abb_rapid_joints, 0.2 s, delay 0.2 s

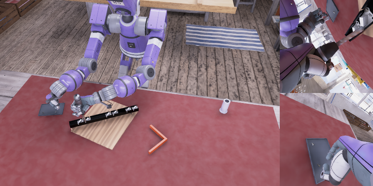R joints 85 2 12 52 -43 -110 95, 601 -346 39, 4 6 -100, -45 -89 -7, 4, tips 18 33 107, 18 61 108, 6 44 74, -10 40 66. L joints 86 -2 -40 56 77 -31 -134, 737 -140 178, 94 -32 -16, 33 94 9, 0, tips 36 -64 103, 20 -36 70, 6 -35 69, -9 -31 64. Torso joints 357. Base. Camera 1408 366 1082, -70 -16 -70, -21 98 -1
T_ROB_R: MoveAbsJ [84.6,1.7,11.9,52.3,-43.1,-110.5,95.3], vmax, fine, tool0;
T_ROB_R: g_MoveTo 4.5;
T_ROB_R: Set_thumb [17.6,32.9,106.5];
T_ROB_R: Set_index [18.0,61.1,107.6];
T_ROB_R: Set_middle [6.4,43.7,74.2];
T_ROB_R: Set_ring [-9.8,40.4,66.3];
T_ROB_L: MoveAbsJ [86.2,-1.5,-40.0,56.2,77.2,-31.3,-134.0], vmax, fine, tool0;
T_ROB_L: g_MoveTo 0.0;
T_ROB_L: Set_thumb [35.7,-63.6,102.7];
T_ROB_L: Set_index [19.5,-35.8,70.0];
T_ROB_L: Set_middle [5.7,-34.9,69.0];
T_ROB_L: Set_ring [-9.2,-31.5,64.4];
Set_torso [356.6];
Set_base [0.0,0.0,0.0];

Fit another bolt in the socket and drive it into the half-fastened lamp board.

T_ROB_R: MoveAbsJ [84.7,1.7,11.9,52.1,-43.1,-110.4,95.4], vmax, fine, tool0;
T_ROB_R: g_MoveTo 4.4;
T_ROB_R: Set_thumb [17.4,32.8,106.5];
T_ROB_R: Set_index [17.8,61.0,107.6];
T_ROB_R: Set_middle [6.4,43.8,74.4];
T_ROB_R: Set_ring [-9.8,40.4,66.4];
T_ROB_L: MoveAbsJ [85.8,-1.7,-39.8,55.7,78.1,-31.0,-135.9], vmax, fine, tool0;
T_ROB_L: Set_thumb [34.4,-65.6,101.7];
T_ROB_L: Set_index [20.8,-43.7,57.9];
T_ROB_L: Set_middle [6.1,-44.0,59.0];
T_ROB_L: Set_ring [-10.2,-42.4,52.4];
